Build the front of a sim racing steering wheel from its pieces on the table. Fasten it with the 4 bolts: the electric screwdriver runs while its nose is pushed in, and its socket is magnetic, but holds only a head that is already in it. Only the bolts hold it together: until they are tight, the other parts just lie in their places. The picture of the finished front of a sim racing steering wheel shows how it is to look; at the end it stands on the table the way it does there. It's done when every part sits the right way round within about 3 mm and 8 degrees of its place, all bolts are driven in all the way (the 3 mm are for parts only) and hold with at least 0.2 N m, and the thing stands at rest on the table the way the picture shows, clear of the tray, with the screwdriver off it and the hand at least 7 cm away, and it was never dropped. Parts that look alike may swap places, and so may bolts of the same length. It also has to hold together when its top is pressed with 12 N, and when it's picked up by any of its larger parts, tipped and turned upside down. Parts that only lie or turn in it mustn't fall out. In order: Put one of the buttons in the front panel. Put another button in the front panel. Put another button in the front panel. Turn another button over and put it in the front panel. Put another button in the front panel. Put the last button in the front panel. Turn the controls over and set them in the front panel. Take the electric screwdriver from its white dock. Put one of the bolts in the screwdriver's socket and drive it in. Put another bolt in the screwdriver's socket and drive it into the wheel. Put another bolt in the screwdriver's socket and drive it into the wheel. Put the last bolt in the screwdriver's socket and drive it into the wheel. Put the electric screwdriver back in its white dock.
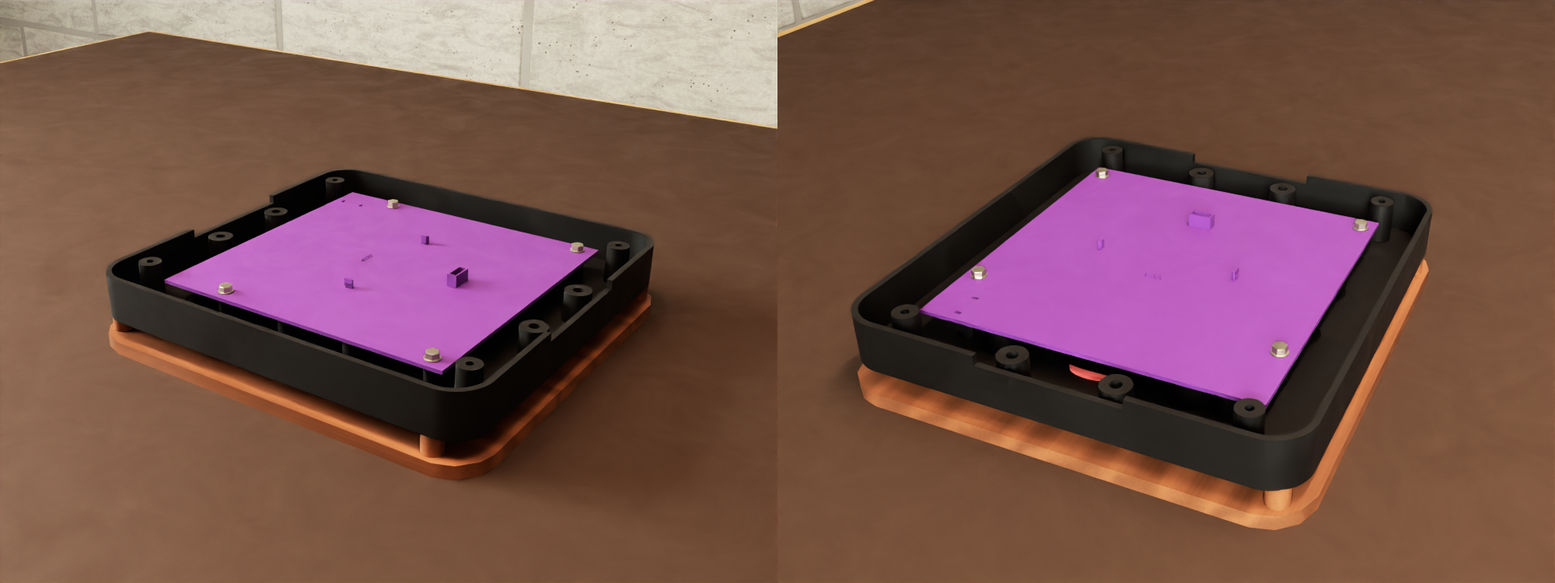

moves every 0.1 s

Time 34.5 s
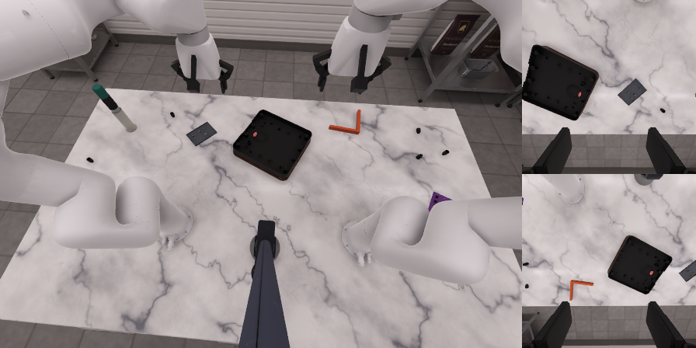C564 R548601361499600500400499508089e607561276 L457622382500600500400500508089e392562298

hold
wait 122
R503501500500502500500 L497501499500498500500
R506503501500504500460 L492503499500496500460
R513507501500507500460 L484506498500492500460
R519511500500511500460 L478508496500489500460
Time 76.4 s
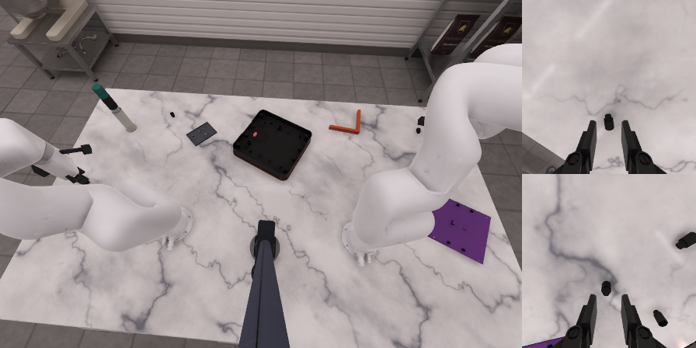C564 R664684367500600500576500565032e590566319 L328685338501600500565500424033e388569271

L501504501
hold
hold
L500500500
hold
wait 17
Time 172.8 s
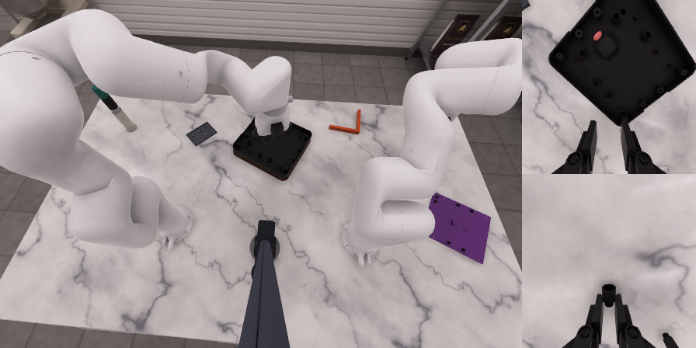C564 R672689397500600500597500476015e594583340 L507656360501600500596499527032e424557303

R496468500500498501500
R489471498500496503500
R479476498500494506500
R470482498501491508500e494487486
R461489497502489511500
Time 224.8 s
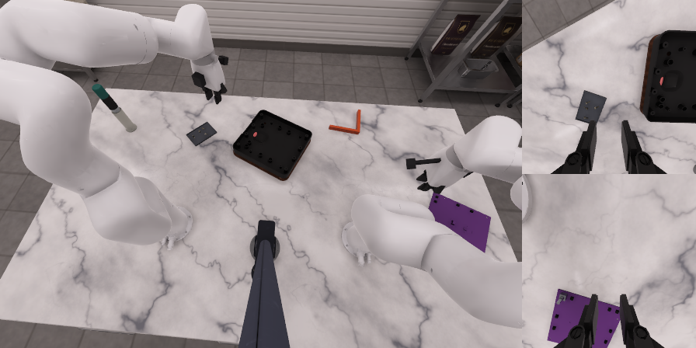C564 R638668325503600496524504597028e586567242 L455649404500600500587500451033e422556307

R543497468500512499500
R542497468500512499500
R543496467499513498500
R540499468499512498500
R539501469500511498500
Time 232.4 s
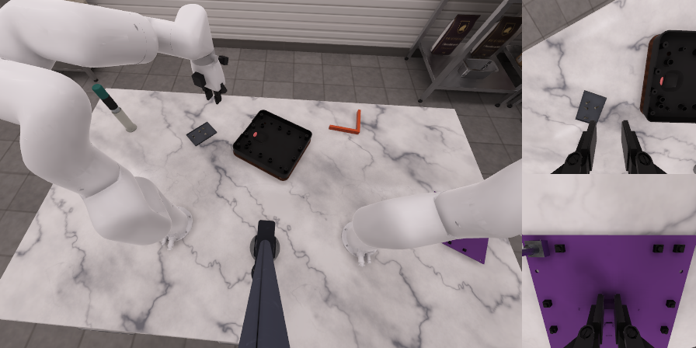C564 R671691297505600496554500584013e600559273 L453651404500600500587500451033e421557307

R499484501
R500478501
R501474500
R500472501
R497473503500501502500
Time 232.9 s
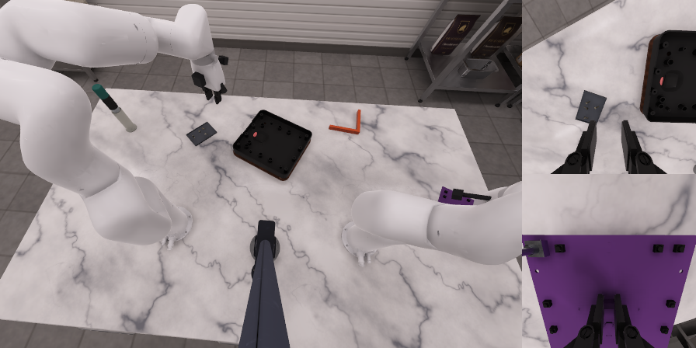C564 R672677298506600497554500584013e592559260 L455649404500600500587500451033e422556307

R492475508500504504500
R486479515501506506500
R478484522501509508500
R472487528501512510500
R467490532500513512500
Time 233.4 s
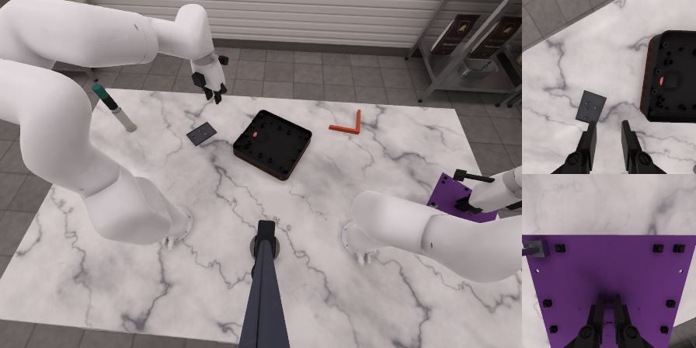C564 R661670308493600498566506575013e586563253 L453651404500600500587500451033e421557307

R464490534500513513500
R463491534499513514500 L501499499500500498500
R462491536499514514500 L503498497500501496494
R462491536498514514500 L505497495500502493500
R464491534498513514500 L508496493499503490500
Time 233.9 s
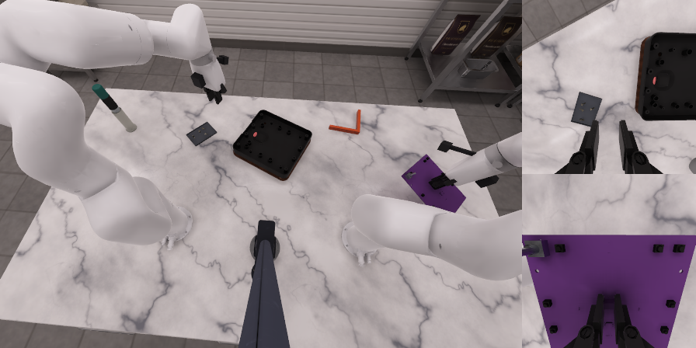C564 R643663325470595500579525556013e591560257 L456648402508600500586493449026e421556306

R462491533497513514500 L510494491499504486500
R461491530496514514500 L512493490499505483500
R458490527495513514500 L513493489500505482500
R456489524495513514500 L514493488500504482500
R454488523495513514500 L514492487500504481500
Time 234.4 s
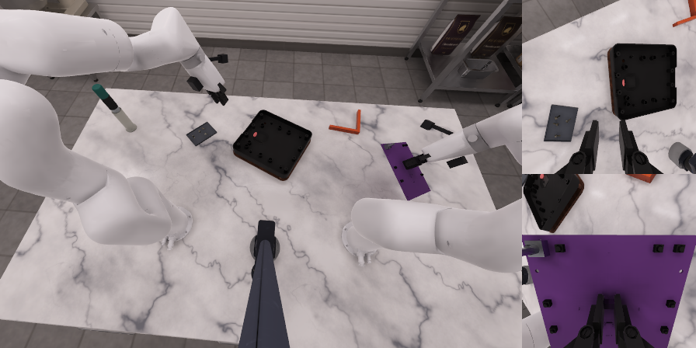C564 R620659340448586502581548534013e592560263 L462646397537593498576469443027e412557301

R454490521494512514500 L514492488500505481500
R453490520494511514500 L514492489501505481500
R451490519493511514500 L514492489501504482500
R454488519492511514500 L512492489501504482500
R455488519492511514500 L512492488502504482500e481504496
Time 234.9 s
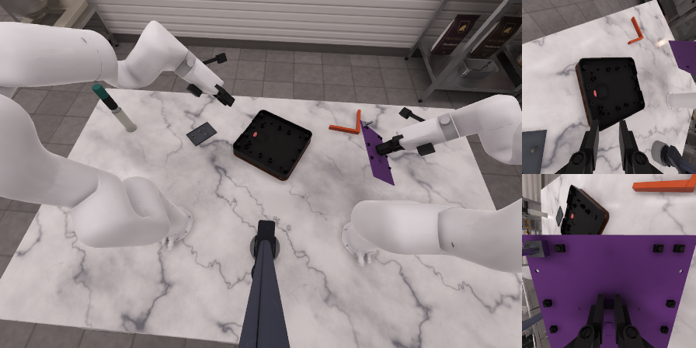C564 R597652350430571504571570510013e594558265 L470640391565576495556447436027e405557298

R454488519491510514500 L512491488502503481500
R455490518491510514500 L512490488502503482500
R454492517491509514500 L510491487502503482500
R454493516491509514500 L510492486502503482500
R455493516490508514500 L509492486502503481500
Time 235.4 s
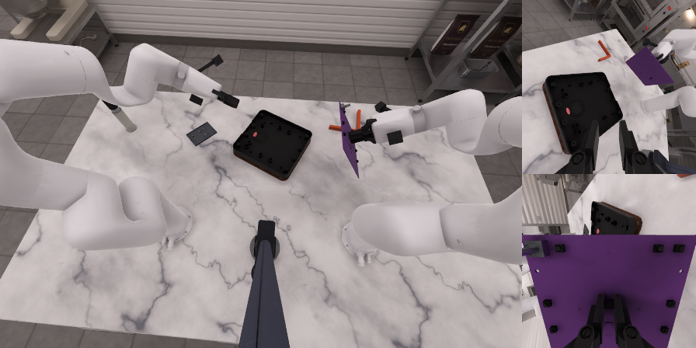C564 R574647359416553506552584486013e595557270 L476636384586551493533435431027e395560296

R453493517489508515500 L510492485503503481500e477510500
R455493517489507515500 L509491486503502482500
R454492517489507515500 L509492485503501482500
R456491517489506514500 L508491486503501482500
R456492517488506514500 L508491486503501482500
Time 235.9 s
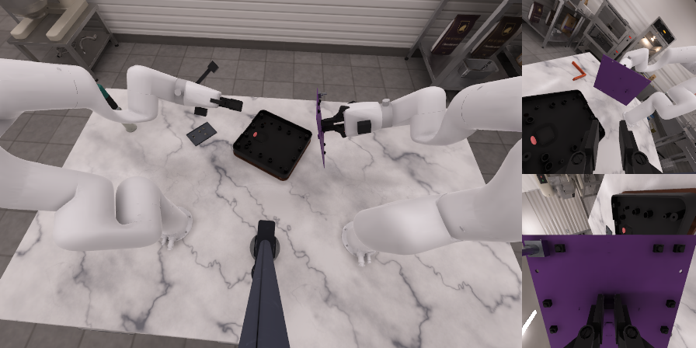C564 R550643368405532507528589464013e593555282 L481631376598521492509433427027e384565297

R454491519488505514500 L509491486503501483500
R454490520488504514500 L511493487503501485500
R453490520488503514500 L514494490502500489500
R453493518488503514500 L518496493501500492500
R457495516489503513500 L522497495
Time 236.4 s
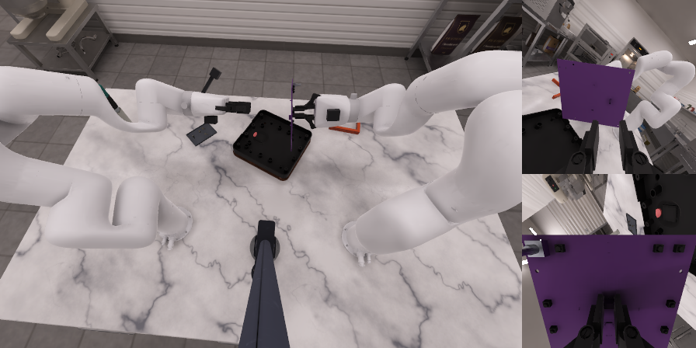C564 R527640377401512507506583445013e585558297 L486630371600501492495435424027e376571302

R463496513490502511500 L523500498
R474496510493502508500 L522500499
R484497506496501505500 L518500499
R493499503498501503500 L513499499
R497500501 L508500499e500501506
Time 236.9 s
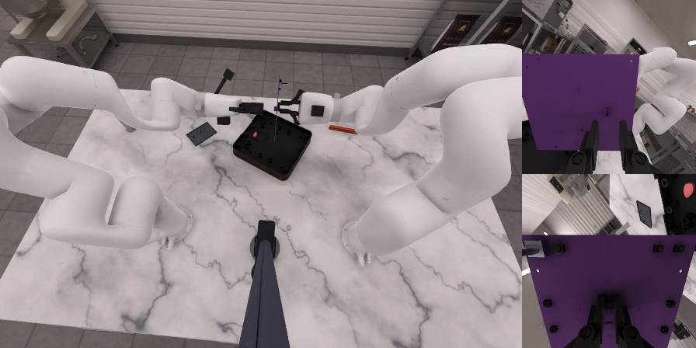C564 R515639381400500509494577436013e580560305 L496629371600500492494435424027e379570309

L504500500
hold
L500500500
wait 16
L503500500
L507500500
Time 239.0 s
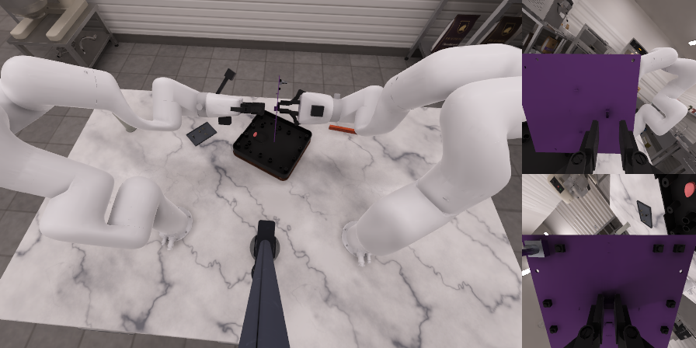C564 R515639381400500509494577436013e580560305 L497629371600500492494435424027e379570310

L511500500501501499500
L514500500
L514500500
L512500500
L509500500
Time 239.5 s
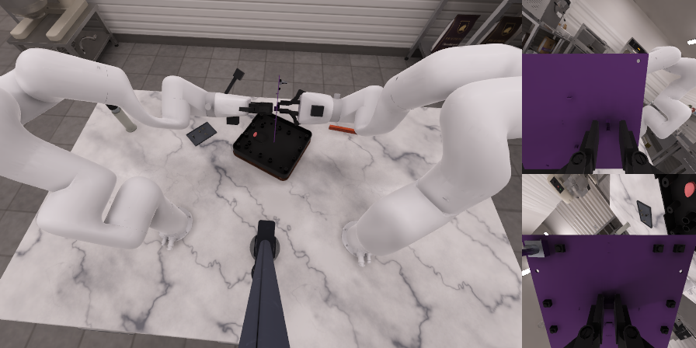C564 R515639381400500509494577436013e580560305 L504629371600499491493436424027e382570315

L508500499
L506500499
hold
hold
L500499500500500500474
hold
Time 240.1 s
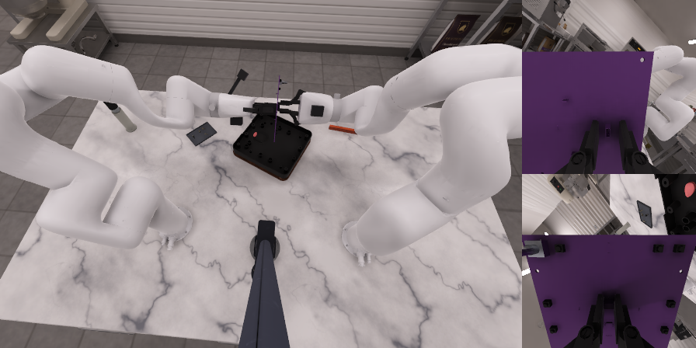C564 R515639381400500509494577436013e580560305 L506629370600499491493436424026e384569316

hold
hold
hold
hold
hold
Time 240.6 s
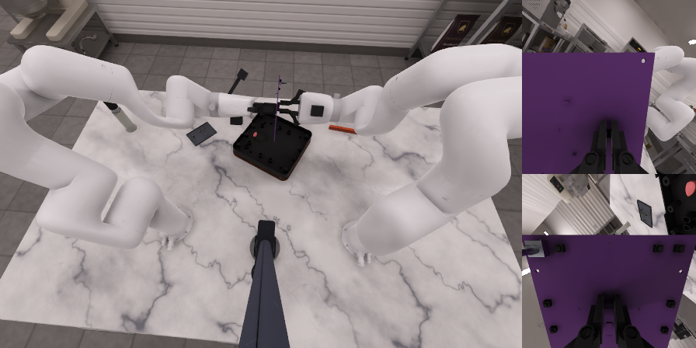C564 R515639381400500508494577436013e580560305 L506629370600499491493436424006e384569316

hold
hold
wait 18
R501501501500500500515
hold
L500500499500501500500
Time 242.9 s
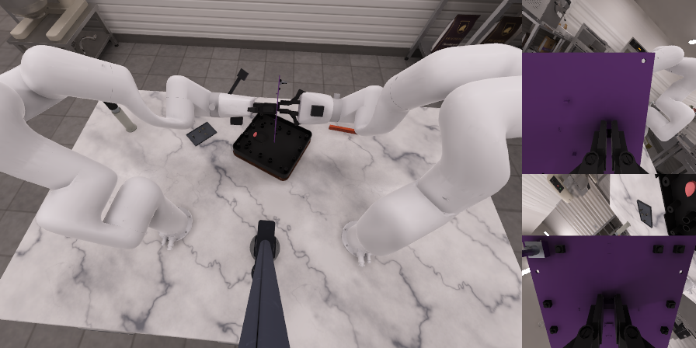C564 R515639382400500509494577436017e580560305 L506629370600499491493436424006e384569316

hold
R499499499
hold
hold
R503500499
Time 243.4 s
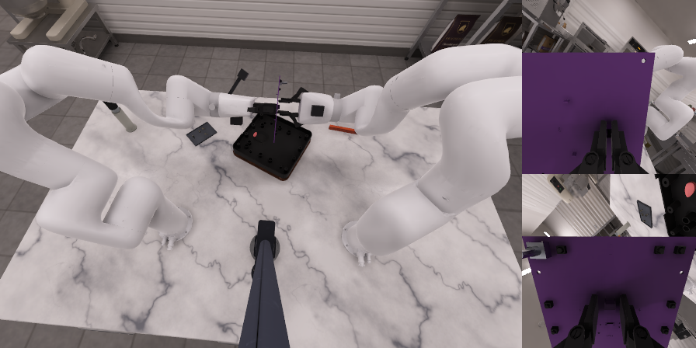C564 R515639381400500508494577436028e580560305 L506630370600500491492436424006e384569316

R508500499
R518500499
R526501497
R535501497
R540501497
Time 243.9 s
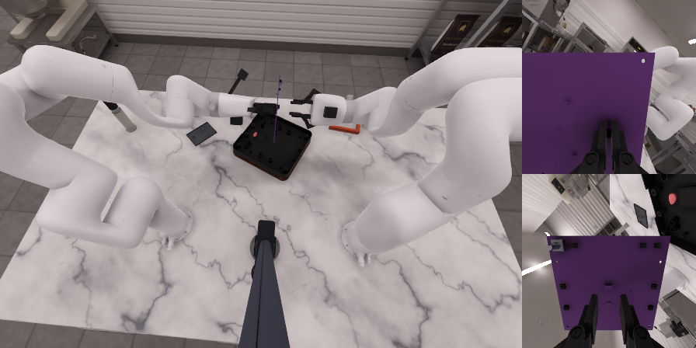C564 R525639380400500508494577436028e582560304 L506629370600500491492436424006e384569316

R547500498500500499500 L501501501500500502500
R545500497499499498504 L501503501499500505500
R540501500499499495500 L503506501499500508500
R529503502499499491500 L504509502499499511500
R521503504499499487500 L505511501498499515500
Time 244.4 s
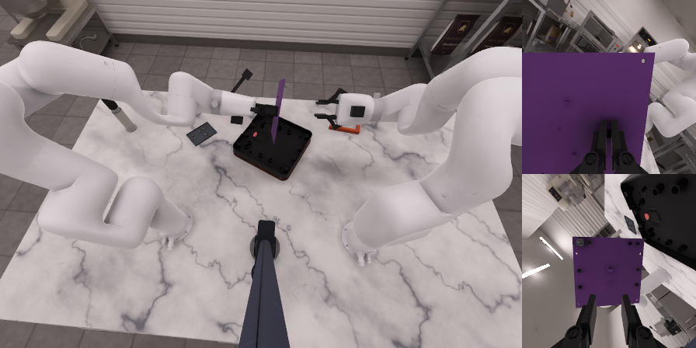C564 R547640380401509509502576435032e586559304 L508632371599513491502434425006e387567314

R514504505499500484500 L505513502497499517500
R510504506499500481500 L506514502497499518500
R508505507499500481500 L506514502498498517500
R507505507499499481500 L506513502498498517500
R508506507498500480500 L506514502498498518500
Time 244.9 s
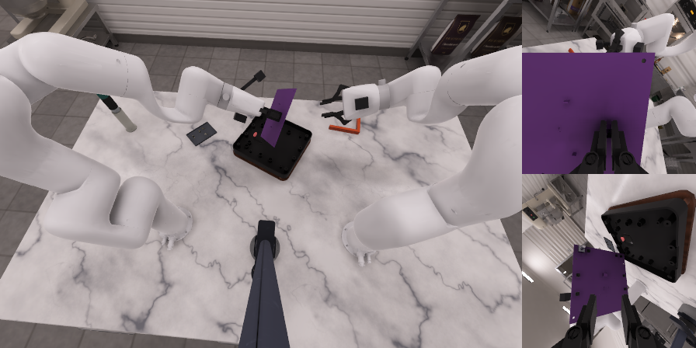C564 R552643383409540507526570433032e588557294 L511640372590543492525434429006e397561309

R509505508498500480500 L506513502498498518500
R509506507498500480500 L505513502498497518500
R507506506499500481500 L505514502498497518500
R507504507499500481500 L505513502499497518500
R508505506498500481500 L505513502499497517500
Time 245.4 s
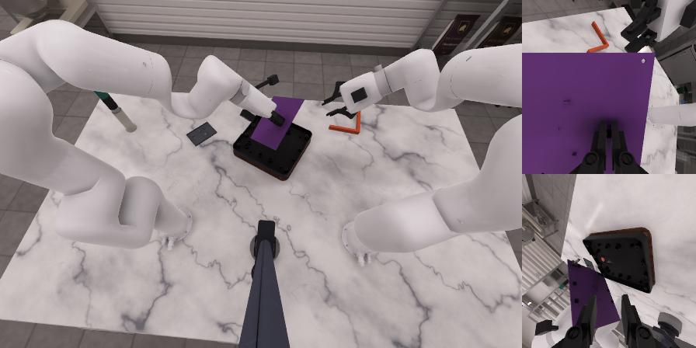C564 R557645386426567506546557431032e589557288 L513646373574567493547442433006e410558306

R508504506499500481500 L506512502499496517500
R509505507499500481500 L505512502499496517500
R508505507498500481500 L505512501499496518500
R509506507498500481500 L504513502500496518500
R509505507499500481500 L505511501500496517500
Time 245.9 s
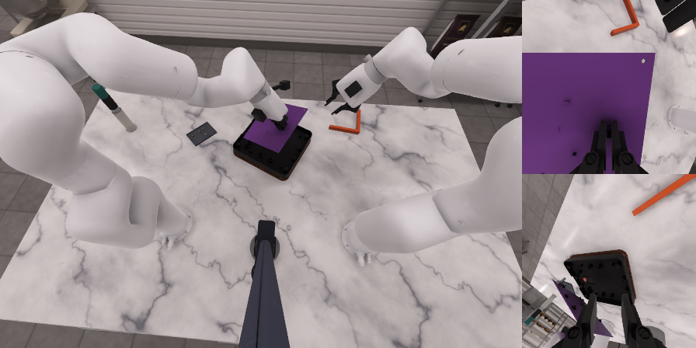C564 R561648390452588504561537430032e587557288 L516653374549587496567459438006e423557305

R509505507498500480500 L505511501500496517500
R509504507498500481500 L505512501500496517500
R509505507498499481500 L505512502500496518500
R509505506499499481500 L505512502501495518500
R508503505499500483500 L504513502501495516500
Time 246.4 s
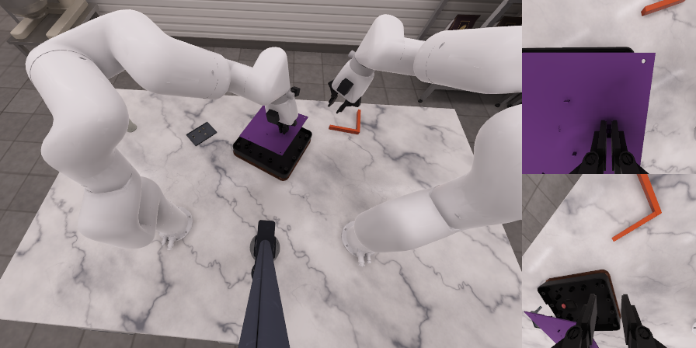C564 R566650394487599501571510430032e585557292 L519660374517599500583486446006e437559306

R507502505499500486500 L504516501501496515500
R504502503499500491500 L503519501501497511500
R502502502499500495500 L503522500501499508500e525510498
L500525501501499504500
R500500500500500499500 L500526501
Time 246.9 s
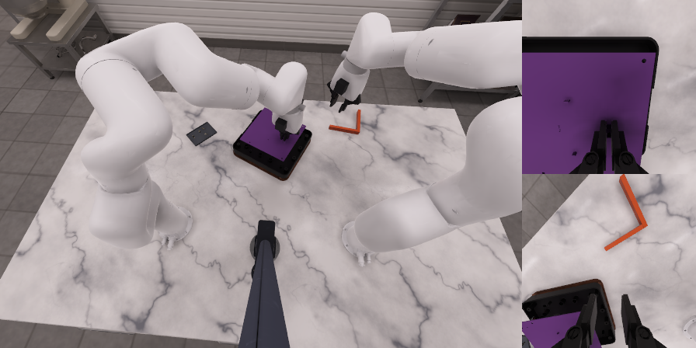C564 R568651395499600499571500430032e583557295 L520672375501600501586499448006e451564306

L499525501
L500520500500500500500
L502513500
L499509501
L499505500
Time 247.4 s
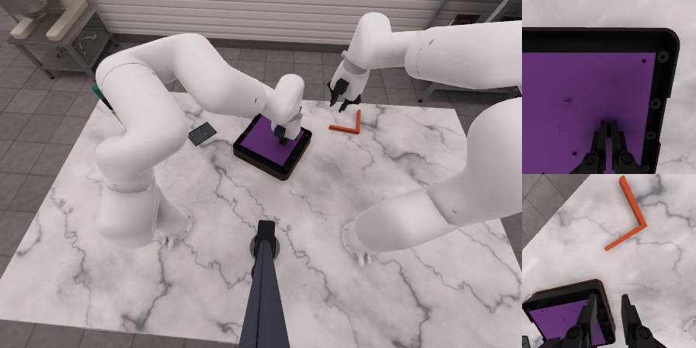C564 R568651395499600500571500429032e583557294 L520680375501600501586499449006e456567308

L500502499
hold
L500500500
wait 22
L500500500500500501500
L501501500
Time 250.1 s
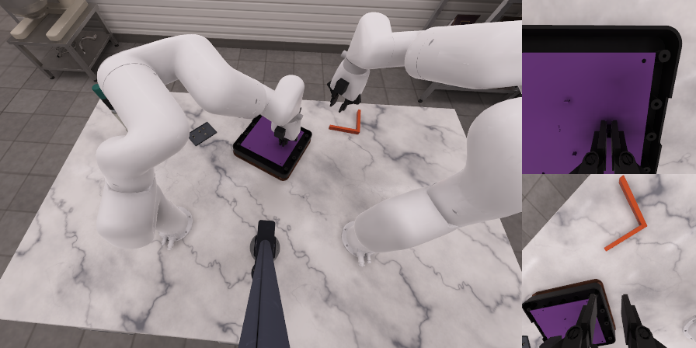C564 R568651395499600500571500429032e583557294 L520681375501600501586499449006e456567308

L501503500
L501504500499500501500
L501504500
L501504500
L500504500
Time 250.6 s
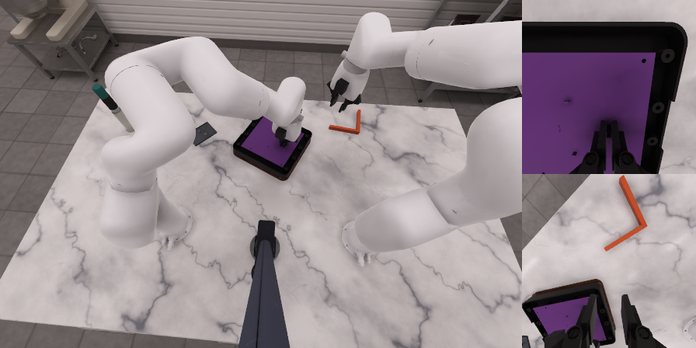C564 R568651395499600500571500429032e583557294 L520683375500600500586500449006e458568308

L500504501
L500504500
L500504500
L500505499
L500500500
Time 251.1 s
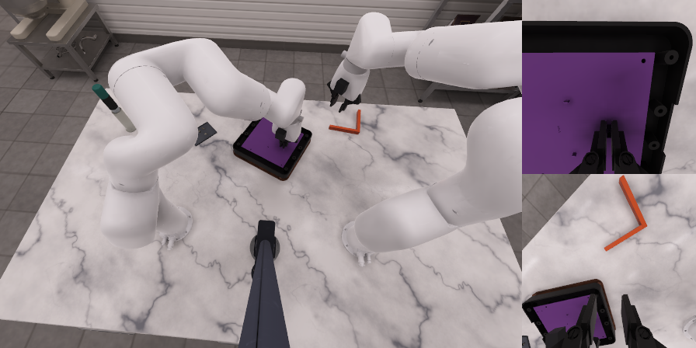C564 R568651395499600500571500429032e583557294 L521684375500600500586500449006e459569308

hold
hold
hold
hold
hold
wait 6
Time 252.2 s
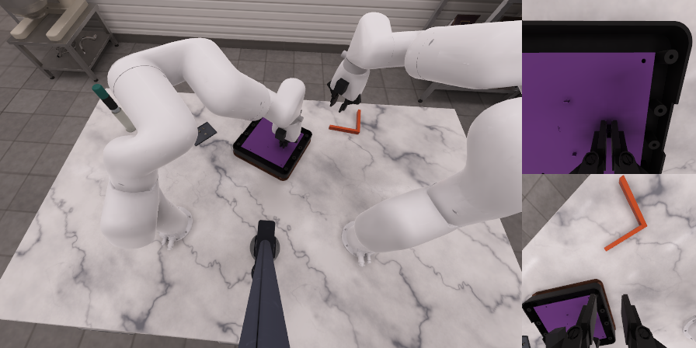C564 R568651395499600500571500429032e583557294 L520684375500600500586500449006e459569308

hold
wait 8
L499499499
hold
L500499499500501500500
L500500499
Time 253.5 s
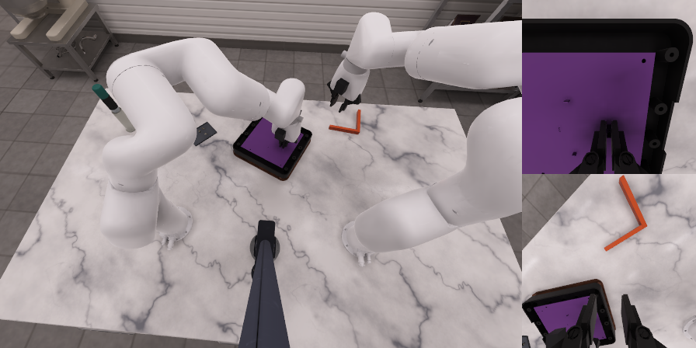C564 R568651395499600500571500429032e583557294 L520684375500600500586500448006e458568308

L500501500
L500503500
hold
L500503500
hold
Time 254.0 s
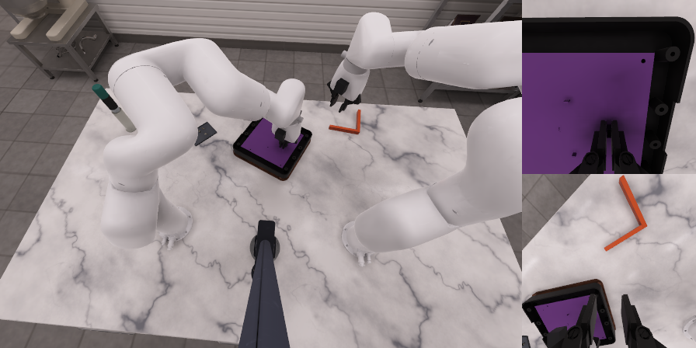C564 R568651395499600500571500429032e583557294 L520684375500600500585500448006e459569309

L500500500
hold
hold
hold
hold
